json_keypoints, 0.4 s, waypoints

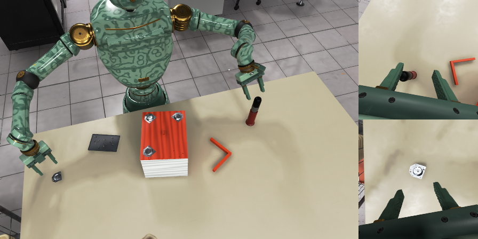R 532 -528 108, 20 11 -97, -54 84 -1, 64. L 548 443 294, 46 26 -85, 17 -96 -21, 62. Base. Camera 1218 -97 1219, -56 15 -82, 29 96 -2
{"right": {"points": [508.3, -541.5, 224.9, 555.0, -563.5, 108.6, 509.4, -492.5, 107.5]}, "left": {"points": [493.0, 411.2, 395.6, 554.7, 403.0, 285.1, 541.0, 482.3, 302.1]}, "base": [0.0, 0.0, 0.000]}

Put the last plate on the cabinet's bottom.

{"right": {"points": [523.3, -531.2, 199.7, 572.3, -543.1, 82.9, 497.2, -504.8, 78.0]}, "left": {"points": [493.3, 411.4, 395.4, 555.0, 403.1, 284.9, 541.2, 482.4, 301.9]}, "base": [0.0, -0.1, 0.000]}
